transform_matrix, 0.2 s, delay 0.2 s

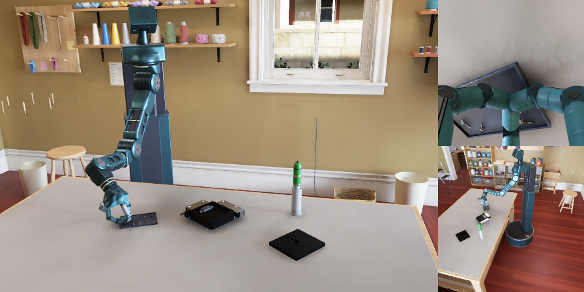R 553 -166 772, 1 25 -97, -87 -47 -12, 0, tips 0 -9 137, 6 3 135, -8 5 137. Base. Camera 2071 -161 1548, -92 24 -30, 26 97 -3
matrix: 0.484 -0.875 0.006 0.553 -0.849 -0.468 0.246 -0.166 -0.212 -0.124 -0.969 0.772; gripper: 0.000; thumb: 0.000 -0.009 0.137; index: 0.006 0.003 0.135; middle: -0.008 0.005 0.137
base: 0.000 0.000 0.000

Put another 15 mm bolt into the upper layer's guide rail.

matrix: 0.469 -0.883 0.011 0.553 -0.856 -0.452 0.250 -0.170 -0.216 -0.127 -0.968 0.768; thumb: 0.000 -0.006 0.135; index: 0.003 0.002 0.133; middle: -0.002 0.003 0.133
